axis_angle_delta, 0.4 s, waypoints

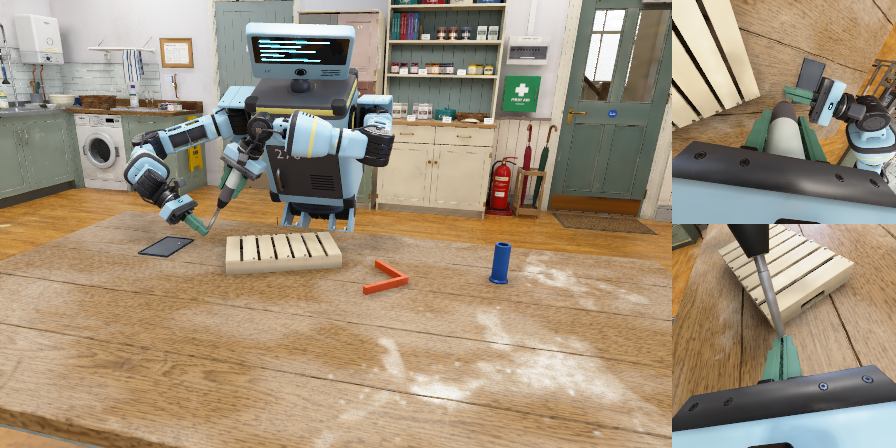R 499 -181 59, -1 78 -62, 100 1 -1, 2. L 500 -91 191, 0 -51 -86, 1 -86 51, 35. Base. Camera 1623 489 491, -93 -22 -31, -24 97 2

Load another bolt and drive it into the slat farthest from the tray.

right position: 0.0 0.2 0.3; rotation: 0.92 -0.39 0.04 0.5; gripper: 0.0
left position: -0.1 -0.3 -0.6; rotation: -0.83 0.46 -0.33 0.2; gripper: 2.5
base: 0.0 0.0 0.0
